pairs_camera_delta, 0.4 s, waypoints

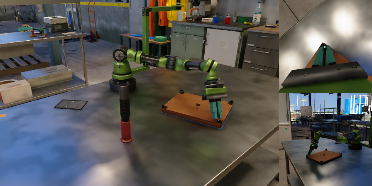R 336 99 961, 11 99 -5, -98 10 -18, 11. Camera 534, -2 -91 -40

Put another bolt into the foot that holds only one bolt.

position x=-56 y=-24 z=-5 rotation rx=+3.0 ry=+14.5 rz=-1.9
